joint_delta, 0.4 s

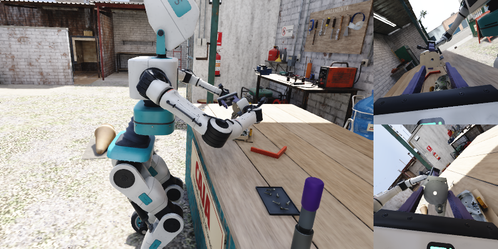R joints 59 32 -70 89 -39 40 -25, 479 97 171, -3 99 -11, 59 -7 -81, 74. L joints 67 65 -90 79 0 76 -134, 461 207 159, 0 -100 -1, -93 0 -38, 61. Torso joints 267. Base. Camera 166 -1172 479, 2 95 -31, 100 -2 3

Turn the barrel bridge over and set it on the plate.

R692336409259406731476490 L637620469587249389799454 B500500500
